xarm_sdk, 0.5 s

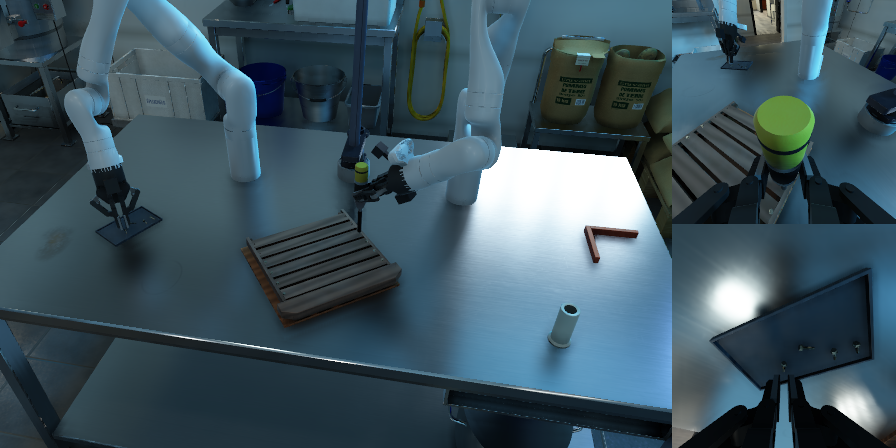R 398 -556 44, 29 22 -93, -60 80 0, 8. L 331 81 171, -28 -77 -58, -94 35 -1, 31. Camera 1415 218 914, -78 -15 -61, -19 98 0
right.set_servo_cartesian([397.9, -555.5, 44.1, -180.0, 21.6, -142.9])
right.set_gripper_position(80)
left.set_servo_cartesian([331.4, 80.5, 171.3, -179.4, -54.5, -110.8])
left.set_gripper_position(312)

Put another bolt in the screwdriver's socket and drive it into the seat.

right.set_servo_cartesian([404.2, -548.2, 80.3, -179.8, 9.0, -142.9])
right.set_gripper_position(90)
left.set_servo_cartesian([331.2, 81.4, 167.3, -179.9, -54.0, -110.3])
left.set_gripper_position(4)
